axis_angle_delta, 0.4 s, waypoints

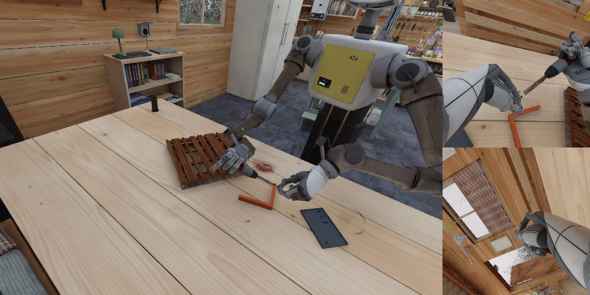R 792 134 274, 26 57 78, 89 18 -42, 0, tips 25 83 120, 25 84 100, 6 43 75, -12 36 69. L 638 212 122, 32 -66 -68, -84 -53 13, 0, tips 19 -45 122, 20 -56 123, 7 -48 69, -11 -46 61. Base. Camera 1104 475 605, -50 -65 -57, -83 55 9

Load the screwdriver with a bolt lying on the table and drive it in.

right position: 0.0 0.0 0.1; rotation: 0.20 0.98 -0.02 0.2; gripper: 0.0; thumb: 0.3 1.4 -1.1; index: 0.0 -0.6 -0.1; middle: 0.0 0.2 -0.3; ring: -0.1 0.3 -0.3
left position: 0.4 -0.3 0.1; rotation: -0.20 -0.98 0.01 0.5; thumb: 0.3 -0.8 -0.3; index: 0.1 0.7 -0.4; middle: 0.0 0.0 -0.1; ring: 0.0 -0.1 -0.1
base: 0.0 0.0 0.0
